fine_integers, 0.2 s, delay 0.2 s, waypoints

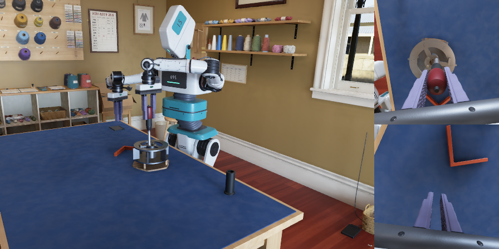R 389 -230 168, 0 1 -100, 98 18 0, 17. L 490 149 266, 0 1 -100, 99 -12 0, 36. Base. Camera 1505 1232 622, -75 -61 -26, -64 77 3
38910,-22976,16839,-20125,-24068,-93,1659,49029,14862,26562,-23494,-20764,-55,3639,0,0,0

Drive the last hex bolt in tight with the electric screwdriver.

38953,-22968,16818,-20042,-23982,-226,1659,49033,14867,26011,-23578,-20796,51,0,-30,-5,-6
